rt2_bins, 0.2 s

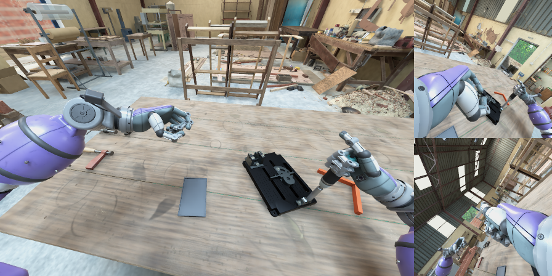R 438 -230 259, -18 97 15, 98 16 14, 0, tips 54 100 78, 22 36 60, 5 33 57, -12 29 52. L 442 111 286, -25 -87 -42, -96 29 -4, 5, tips 18 -33 106, 18 -62 108, 6 -43 74, -10 -40 66. Base. Head 10 42. Camera 181 15 519, 73 13 -67, 18 -98 0

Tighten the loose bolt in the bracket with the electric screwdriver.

0 128 128 127 128 128 128 255 128 128 128 128 128 128 128 128 128 128 128 128 128 128 128 128 128 128 241 128 128 128 128 128 128 128 128 128 128 128 128 128 128 128 128 128
